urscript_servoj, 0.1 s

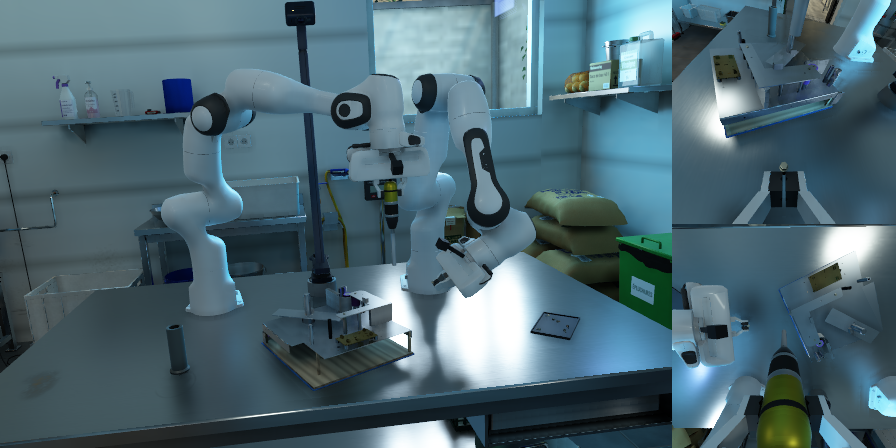R joints 29 16 31 92 -10 74 62, 420 167 394, 3 1 -100, -1 -100 -1, 34. L joints -40 8 30 151 61 64 36, 421 284 140, -7 -85 -51, -99 -1 17, 3. Camera 1630 -83 572, -98 9 -20, 10 99 -6
servoj([0.5068, 0.2723, 0.5394, 1.5988, -0.1684, 1.2964, 1.0775]) # right
rq_move(145) # right
servoj([-0.7062, 0.1340, 0.5188, 2.6337, 1.0666, 1.1190, 0.6344]) # left
rq_move(247) # left

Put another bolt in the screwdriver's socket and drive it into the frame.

servoj([0.5055, 0.2682, 0.5395, 1.6012, -0.1668, 1.2953, 1.0775]) # right
rq_move(177) # right
servoj([-0.7485, 0.1780, 0.6345, 2.6377, 1.1983, 1.1988, 0.4940]) # left
rq_move(238) # left
